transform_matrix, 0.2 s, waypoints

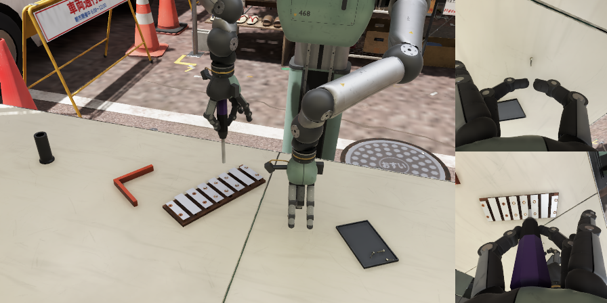R 518 -210 218, 0 1 -100, -83 55 1, 21, tips 0 -22 144, 23 87 142, 0 17 145, -23 78 145. L 600 25 55, 0 0 -100, -98 -20 0, 6, tips 0 13 128, 23 -102 129, 0 -11 131, -23 -102 130. Base. Camera 1503 81 808, -80 -23 -56, -28 96 1
right matrix: -0.552 -0.834 -0.001 0.518 -0.834 0.552 0.009 -0.210 -0.006 0.006 -1.000 0.218; gripper: 0.021; thumb: 0.000 -0.022 0.144; index: 0.023 0.087 0.142; middle: 0.000 0.017 0.145; ring: -0.023 0.078 0.145
left matrix: 0.204 -0.979 0.001 0.600 -0.979 -0.204 0.002 0.025 -0.002 -0.001 -1.000 0.055; gripper: 0.006; thumb: 0.000 0.013 0.128; index: 0.023 -0.102 0.129; middle: 0.000 -0.011 0.131; ring: -0.023 -0.102 0.130
base: 0.000 0.000 0.000

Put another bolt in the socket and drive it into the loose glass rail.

right matrix: -0.554 -0.832 -0.003 0.518 -0.832 0.554 0.006 -0.212 -0.003 0.005 -1.000 0.219; gripper: 0.007; thumb: 0.000 0.002 0.133; index: 0.023 0.089 0.140; middle: 0.000 -0.016 0.127
left matrix: 0.203 -0.979 0.002 0.600 -0.979 -0.203 0.001 0.024 0.000 -0.002 -1.000 0.055; thumb: 0.000 0.013 0.129
